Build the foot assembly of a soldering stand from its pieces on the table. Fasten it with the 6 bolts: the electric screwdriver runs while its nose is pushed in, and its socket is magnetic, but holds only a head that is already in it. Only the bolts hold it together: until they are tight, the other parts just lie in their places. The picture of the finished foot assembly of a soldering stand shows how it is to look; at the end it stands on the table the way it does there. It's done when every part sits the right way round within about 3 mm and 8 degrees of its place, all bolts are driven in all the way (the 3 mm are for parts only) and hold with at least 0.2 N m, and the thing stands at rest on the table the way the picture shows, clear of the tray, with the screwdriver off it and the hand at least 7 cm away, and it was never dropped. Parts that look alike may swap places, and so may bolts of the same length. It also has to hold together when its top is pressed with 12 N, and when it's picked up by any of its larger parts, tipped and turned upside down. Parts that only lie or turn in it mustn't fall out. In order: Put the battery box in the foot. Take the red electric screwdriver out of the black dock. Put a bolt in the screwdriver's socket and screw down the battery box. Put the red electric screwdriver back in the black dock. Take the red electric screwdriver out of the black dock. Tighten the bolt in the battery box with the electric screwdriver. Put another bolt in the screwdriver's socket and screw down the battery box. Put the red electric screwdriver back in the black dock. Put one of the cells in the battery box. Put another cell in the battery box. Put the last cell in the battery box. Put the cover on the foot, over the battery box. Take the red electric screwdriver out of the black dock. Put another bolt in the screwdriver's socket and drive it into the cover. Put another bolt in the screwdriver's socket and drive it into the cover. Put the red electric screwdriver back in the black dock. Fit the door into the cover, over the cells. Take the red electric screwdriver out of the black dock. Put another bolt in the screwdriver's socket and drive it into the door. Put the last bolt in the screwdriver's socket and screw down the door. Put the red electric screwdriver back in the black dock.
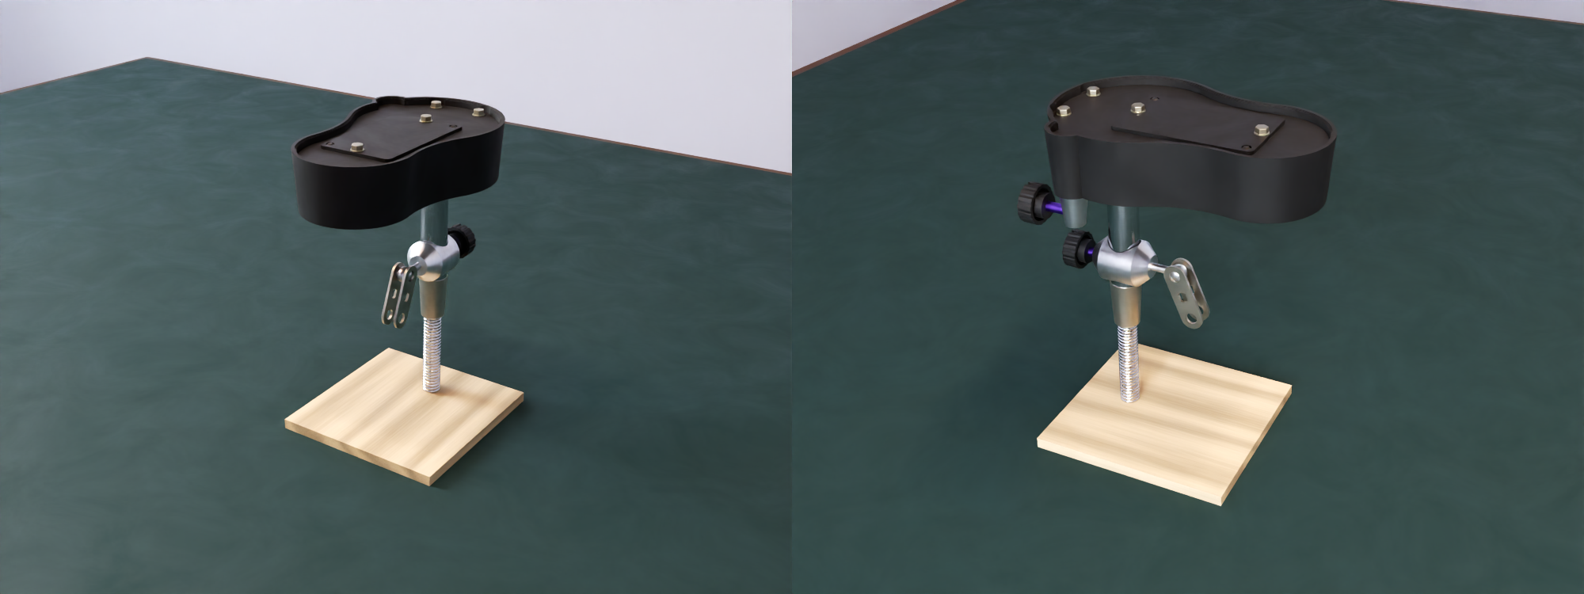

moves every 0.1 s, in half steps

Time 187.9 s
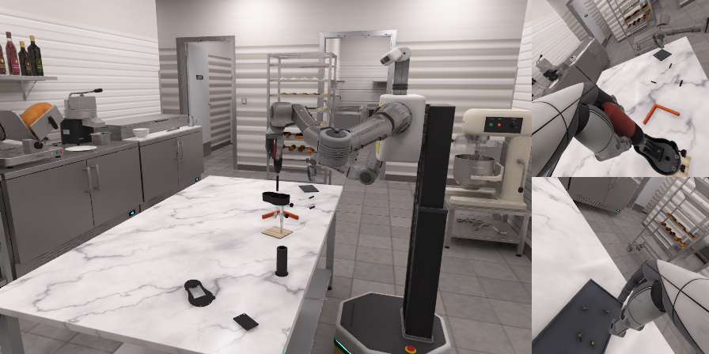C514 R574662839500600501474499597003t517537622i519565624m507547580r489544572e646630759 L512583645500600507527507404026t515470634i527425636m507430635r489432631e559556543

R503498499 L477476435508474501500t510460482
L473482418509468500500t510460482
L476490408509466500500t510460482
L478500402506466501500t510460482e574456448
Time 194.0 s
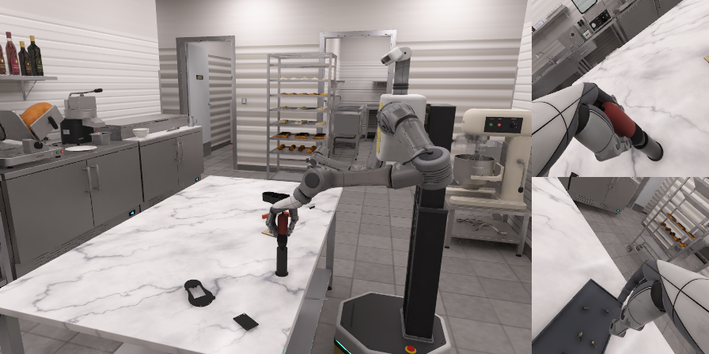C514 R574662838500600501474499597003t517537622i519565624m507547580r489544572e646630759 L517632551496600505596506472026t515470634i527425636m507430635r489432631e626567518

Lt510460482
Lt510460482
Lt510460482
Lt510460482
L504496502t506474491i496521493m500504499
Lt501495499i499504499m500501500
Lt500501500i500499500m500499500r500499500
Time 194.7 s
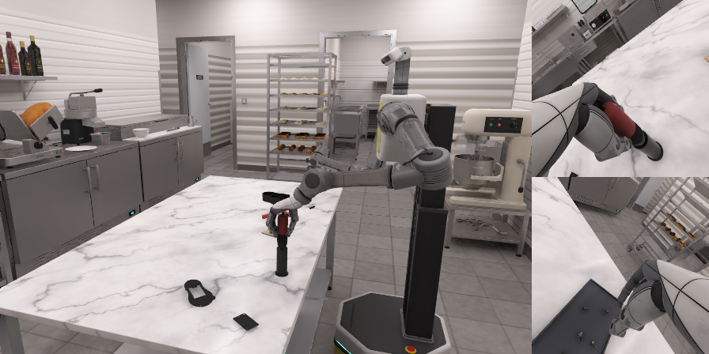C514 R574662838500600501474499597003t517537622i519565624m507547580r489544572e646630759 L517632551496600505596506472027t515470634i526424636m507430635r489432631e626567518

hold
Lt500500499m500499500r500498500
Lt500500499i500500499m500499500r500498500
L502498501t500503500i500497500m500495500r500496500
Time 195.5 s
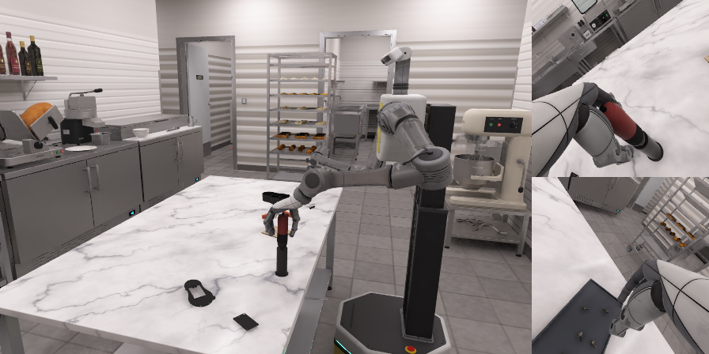C514 R574662838500600501474499597003t517537622i519565624m507547580r489544572e646630759 L517631551496600505596506472053t513483634i526412636m507416635r489416631e626567518

Li499500500
Li499500500m499498500r500498500
Lt499504500i500497500m499496500r500495500
Li500498500r500496500
Lm500498500
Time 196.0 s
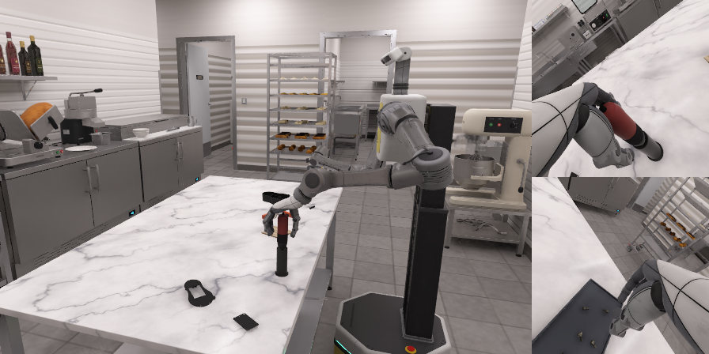C514 R574662838500600501474499597003t517537622i519565624m507547580r489544572e646630759 L517632551496600505596506472061t512487634i525410636m506411635r489410631e626567518

hold
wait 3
L502492501
L502480501
L502464501
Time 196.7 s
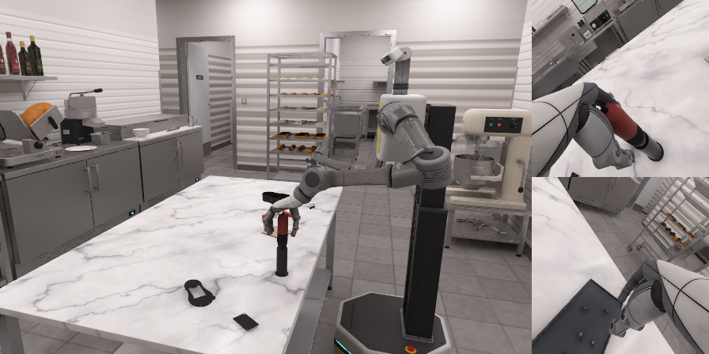C514 R574662838500600501474499597003t517537622i519565624m507547580r489544572e646630759 L517630551496600505596506472062t512488634i525410636m506410635r489410631e626566517

L504442502
L504420502
L502404501
L500404500
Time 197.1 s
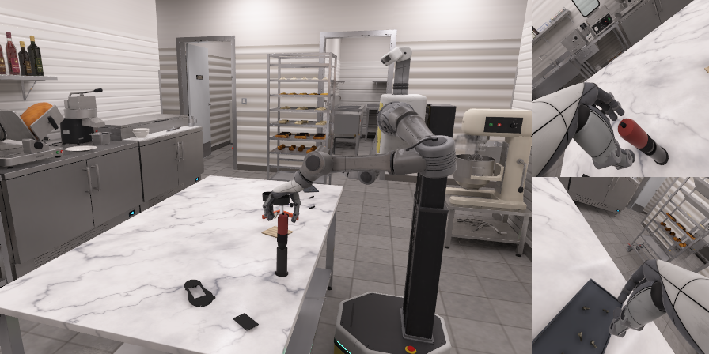C514 R574662838500600501474499597003t517537622i519565624m507547580r489544572e646630759 L517615551495600505596506472062t512488634i525410636m506410635r489410631e626556515

L499420502
L501444503
L502470501
hold
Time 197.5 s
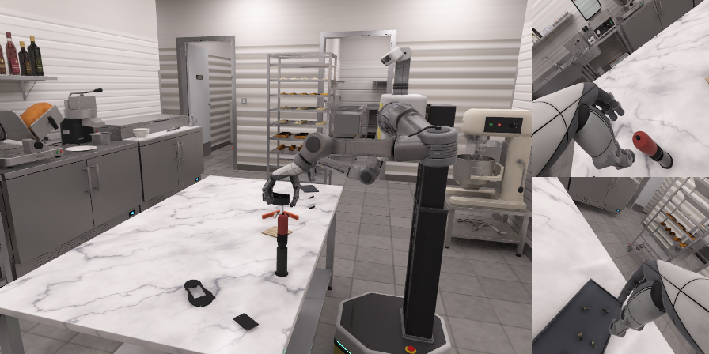C514 R574662838500600501474499597003t517537622i519565624m507547580r489544572e646630759 L517603551495600505596506472062t512488634i525410636m506410635r489410631e626550514

L502498501
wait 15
Lt500501500i500499500m500499500r500498500
L505500504498500499500m500498500
L504504506496500498500m500499500
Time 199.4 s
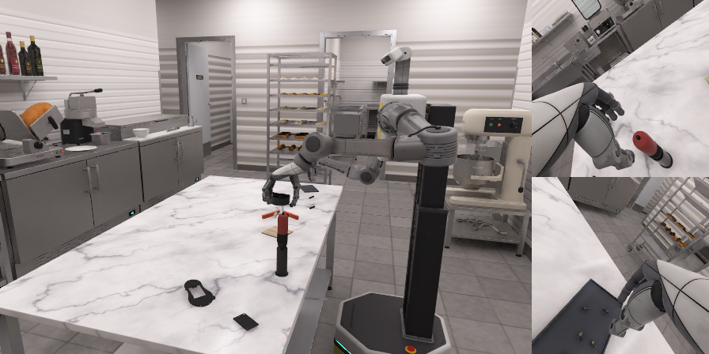C514 R574662838500600501474499597003t517537622i519565624m507547580r489544572e646630759 L517603552496600505596505472063t512489634i525410636m506410635r489409631e626550514

L503508508495500498500t500502500i500497500m500497500r500498500
L505510509495500498500i500499500m500499500r500499500
L506508507495502498500t500503500i500498500m500498500r500498500
L505508504
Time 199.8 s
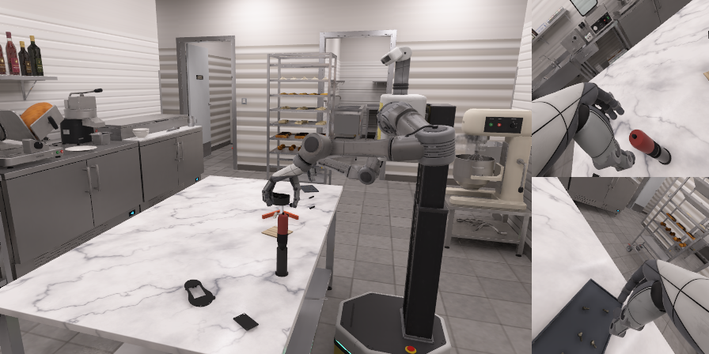C514 R574662838500600501474499597003t517537622i519565624m507547580r489544572e646630759 L517605553498600501596502471067t512491634i525408636m506408635r489407631e624549514

L503504503498500499500
Li500499500
hold
hold
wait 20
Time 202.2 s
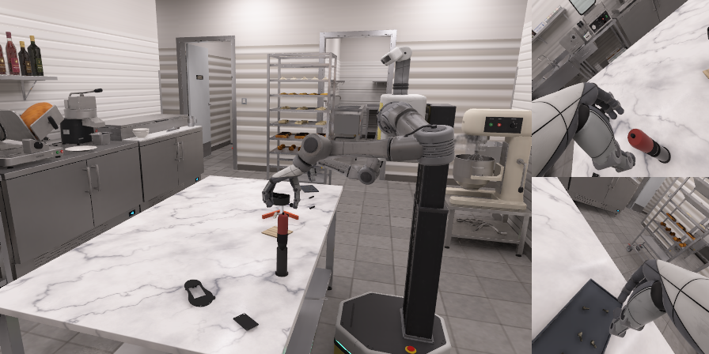C514 R574662838500600501474499597003t517537622i519565624m507547580r489544572e646630759 L517606553498600500596502471069t512492634i525406636m506407635r489406631e624549514

L504510502
L505526502
L505550502
L504568502t500498500i500501500m500501500r500501500
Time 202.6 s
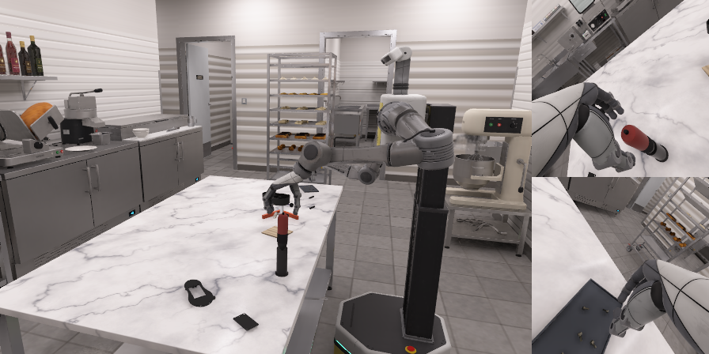C514 R574662838500600501474499597003t517537622i519565624m507547580r489544572e646630759 L518614553499600500596501471069t512492634i525406636m506407635r489406631e624552515

L502576501t500496500
L502572501t501489500i500505500m500503500r500506500
L504560500t502476497i499513499m500507499r500505500
L504546502t502468494i499518498m500511498r500506500
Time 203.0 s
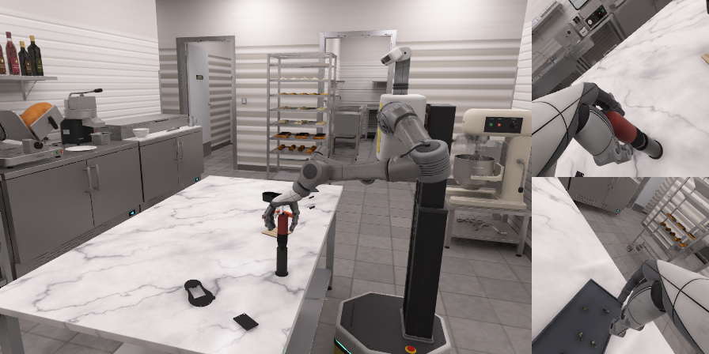C514 R574662838500600501474499597003t517537622i519565624m507547580r489544572e646630759 L518629553499600500596501471043t515474632i524416635m506412635r489411631e623561516

L502530501t503468491i499521497m500514498r500503500
L501518503t497516503i501495501m500500501
L504512502t496522503i500493501m500495502
Lt496525503i500492501m500494502
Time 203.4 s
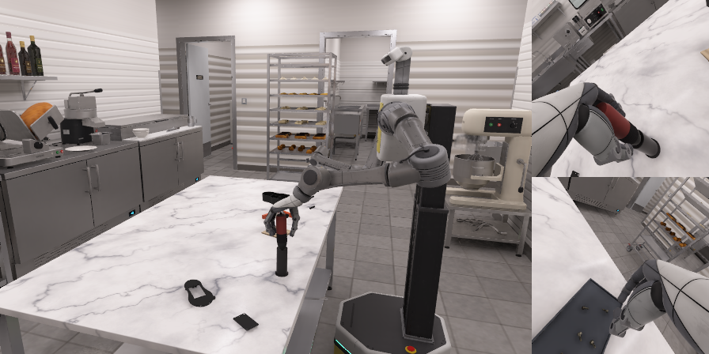C514 R574662838500600501474499597003t517537622i519565624m507547580r489544572e646630759 L518632553498600500596502471053t513484634i525415636m506415635r489414631e623565517

Lt499507500i500497500m500498500
Lt500498500i500501500
L504496502t501495500
Lm500502500r500502500
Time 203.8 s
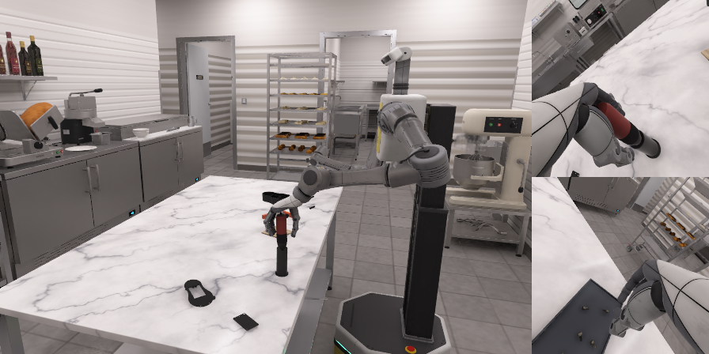C514 R574662838500600501474499597003t517537622i519565624m507547580r489544572e646630759 L518632553498600500596502471054t513485634i525414636m506414635r489414631e624565517

Lm501500500
Lt501491499i500505499m500503500
Lt501481497i499511498m500505499
Lt502474494i499515497m499508498r500502500
Lt499504501i500498501m500501501
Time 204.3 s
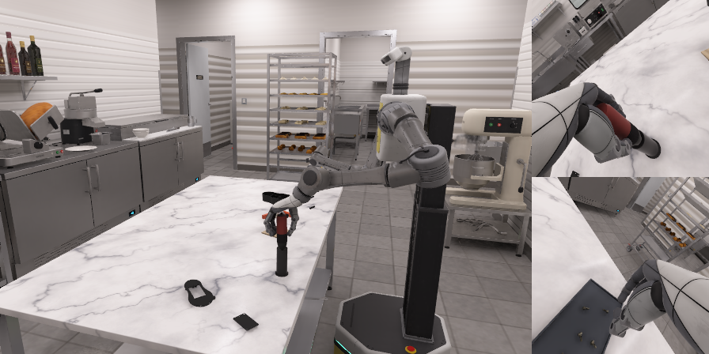C514 R574662838500600501474499597003t517537622i519565624m507547580r489544572e646630759 L518632553498600500596502471033t515470632i524422634m506420634r489416631e623565517

Lt499508502i501497501m500499501
Lt499498500i500503500m500500501r500504500
Lt502475493i499515497m500507498r500507500
Lt505459484i498524493m500513496r500507500
